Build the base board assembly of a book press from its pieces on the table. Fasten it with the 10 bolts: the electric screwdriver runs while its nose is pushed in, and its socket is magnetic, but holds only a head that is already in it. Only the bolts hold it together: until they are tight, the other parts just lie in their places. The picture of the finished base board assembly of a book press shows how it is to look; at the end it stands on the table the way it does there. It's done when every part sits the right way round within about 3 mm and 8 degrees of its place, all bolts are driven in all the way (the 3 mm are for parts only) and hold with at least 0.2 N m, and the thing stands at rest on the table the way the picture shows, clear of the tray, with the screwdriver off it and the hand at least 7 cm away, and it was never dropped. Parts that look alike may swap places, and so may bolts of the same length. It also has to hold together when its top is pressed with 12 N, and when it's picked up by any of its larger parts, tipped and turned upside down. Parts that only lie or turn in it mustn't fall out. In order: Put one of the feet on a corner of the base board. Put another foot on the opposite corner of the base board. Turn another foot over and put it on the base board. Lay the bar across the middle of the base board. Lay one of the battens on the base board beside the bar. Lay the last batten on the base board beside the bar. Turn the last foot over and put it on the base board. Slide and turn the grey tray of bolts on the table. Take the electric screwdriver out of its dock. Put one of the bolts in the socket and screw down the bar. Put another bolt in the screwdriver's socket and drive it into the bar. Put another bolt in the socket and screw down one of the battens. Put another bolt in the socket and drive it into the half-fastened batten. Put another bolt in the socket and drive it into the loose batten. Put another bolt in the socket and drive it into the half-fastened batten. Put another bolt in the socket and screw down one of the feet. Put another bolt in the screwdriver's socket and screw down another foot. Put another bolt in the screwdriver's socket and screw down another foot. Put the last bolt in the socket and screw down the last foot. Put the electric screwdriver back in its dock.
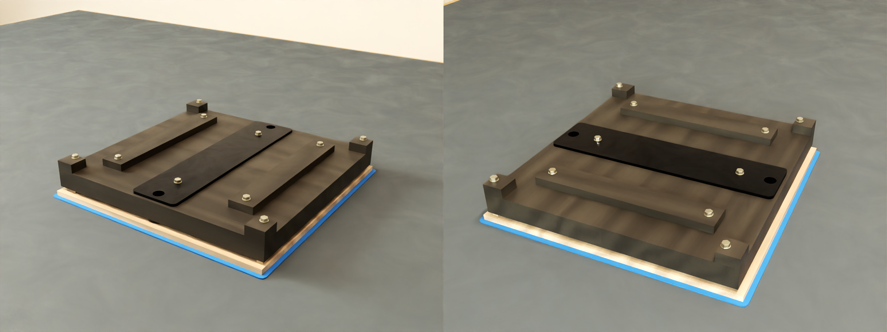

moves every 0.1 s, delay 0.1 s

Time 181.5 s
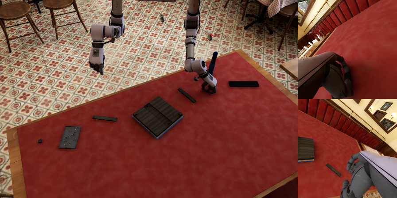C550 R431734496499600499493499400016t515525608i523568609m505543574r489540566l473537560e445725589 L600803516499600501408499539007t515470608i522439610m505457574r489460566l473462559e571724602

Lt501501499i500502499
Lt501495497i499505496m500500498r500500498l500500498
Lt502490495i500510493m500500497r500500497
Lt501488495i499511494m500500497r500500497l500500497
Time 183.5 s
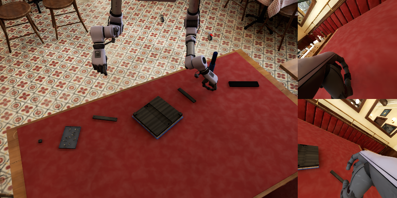C550 R437735493511599491503491400016t515525608i523568609m505543574r489540566l473537560e442725593 L600794516498600500408498539005t515469608i522442610m505455563r488457556l472460551e571724605

R525505490489489486500 L475470486495505516500
R524505490489489486500 L467477482494506521500
R524505490489489486500 L462481479493507524500
R524505490490489487500 L461484478493508525500
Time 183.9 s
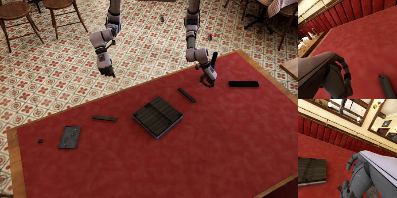C550 R449737488532593480516475405016t515525608i523568609m505543574r489540566l473537560e438724597 L590781511477597494413482545005t515469608i522442610m505455563r488457556l472460551e571723607

R525505490490488487500 L461485478492508526500
R525505489489488486500 L462486478492508525500
R524507490489489486500 L461487478492508525500
R524507490490489486500 L460486477492508526500
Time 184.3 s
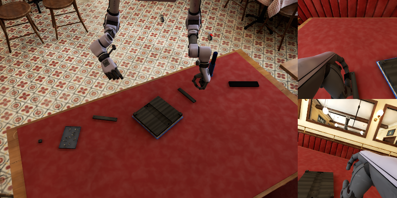C550 R459738484550583475524459412016t515525608i523568609m505543574r489540566l473537560e436724596 L574774503447584489427461556005t515469608i522442610m505455563r488457556l472460551e574724604

R525505489490489487500 L461486477492507526500
R525505488489489487500 L460486477493507526500
R524506488490489487500 L461488479493508525500
R524506488490488486500 L460488478492508526500
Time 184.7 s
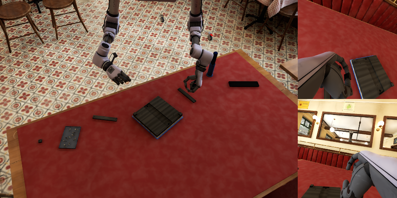C550 R472741479571566473528440425016t515525608i523568609m505543574r489540566l473537560e436724589 L553766492416554489455444570005t515469608i522442610m505455563r488457556l472460551e576725598

R525505488489488487500 L461488477492507525500
R525506487489488487500 L459488477493507525500
R526506487490488487500 L458488477493507525500
R526506487491490488500 L459489477493507525500
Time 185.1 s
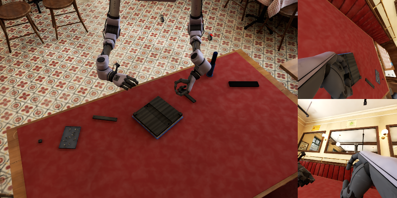C550 R483743474586546479526424441016t515525608i523568609m505543574r489540566l473537560e439722575 L534759483402518496486442580005t515469608i522442610m505455563r488457556l472460551e575725587

R527508487492491490500 L458490477493508525500
R524508488495494494500 L461491478493507523500
R521508490 L464491479494506521500
R514507494500499500500 L474493485496504515500
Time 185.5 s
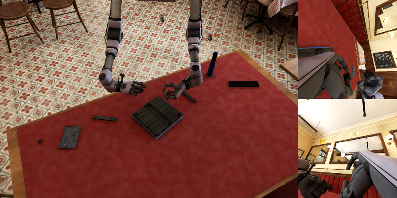C550 R494746469594531485521414453016t515525608i523568609m505543574r489540566l473537560e445716555 L516753473402482507515452586005t515469608i522442610m505455563r488457556l472460551e569724570

R510505496 L483496490497502510500
R505503498 L490498495499501505500
hold
hold
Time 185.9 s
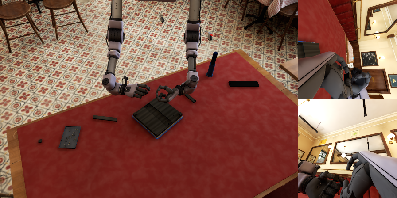C550 R499748467594530486521414453016t515525608i523568609m505543574r489540566l473537560e448713550 L508750469407466512526460588005t515469608i522442610m505455563r488457556l472460551e565721559

L501501500500500500500
hold
hold
R500500500
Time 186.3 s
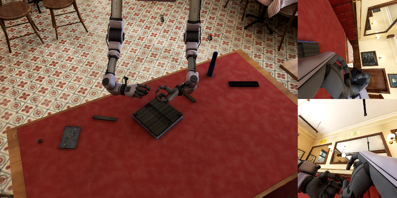C550 R499748467594531486521414453016t515525608i523568609m505543574r489540566l473537560e448713550 L508750469407466512526460588005t515469608i522442610m505455563r488457556l472460551e565721558

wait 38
R504501501500501501500
R511501503500502502500
R517502505499502502500 Lt503487494
R518502505499503502500
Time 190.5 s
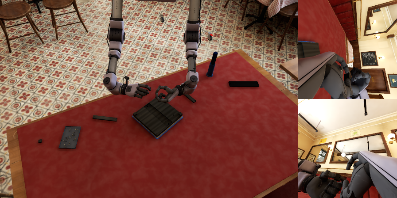C550 R501749467593532485522414453016t515525608i523568609m505543574r489540566l473537560e450715552 L508750469407466512526460588005t515469608i522442610m505455563r488457556l472460551e565721558

R515503503
R512503501500501501500
R508503499
R507502498 L499500500
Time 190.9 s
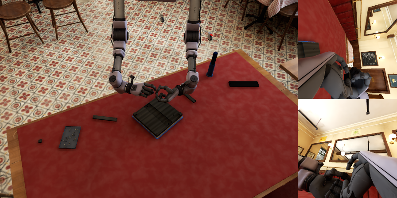C550 R508750469592534482522415453016t515525608i523568609m505543574r489540566l473537560e454717556 L508750469407466512526460588005t515469608i522442610m505455563r488457556l472460551e565721558

R506502499
R505502500
Rt500503500i500496500 Lt503487495
R501500499t500505500i500495500
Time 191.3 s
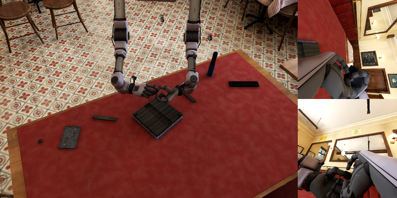C550 R511751468592534482522415453016t515525608i523568609m505543574r489540566l473537560e455716555 L508750469407466512526460588005t515469608i522442610m505455563r488457556l472460551e565721558

Rt500504500i500495500
Ri500495500
Rt500501500i500495500
Rt500502500i500498500
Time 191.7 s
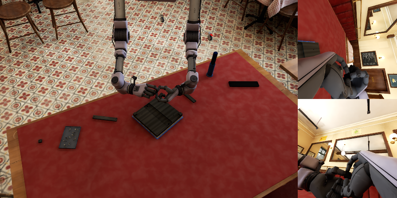C550 R511751468592534482522415453008t516529608i522562610m505543574r489540566l473537560e456716554 L508750469407466512526460588005t515469608i522442610m505455563r488457556l472460551e565721558

Rt500503500i500501500
Rt500504500
Rt500499500i500499500
Rt501504498i500493497m500500499r500500499l500500499
Rt501509495i499489494m500500497r500500497l500500497
Rt502512494i499487492
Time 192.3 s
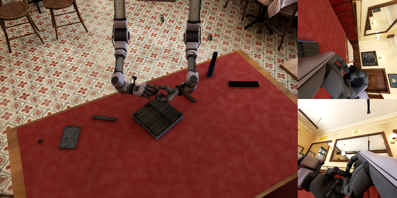C550 R511751468592534482522415453005t516532608i522560609m505543574r489540565l473537559e456716554 L508750469407466512526460588005t515468608i522442610m505455563r488457556l472460551e565721558

Ri499488493m500500497r500500497l500500497
Rt502512495i499487493m500500497r500500497
Rm500500497r500500497l500500498 Lt502492497i499508496
Rm500500497r500500497l500500498 Lt500499499i500502499
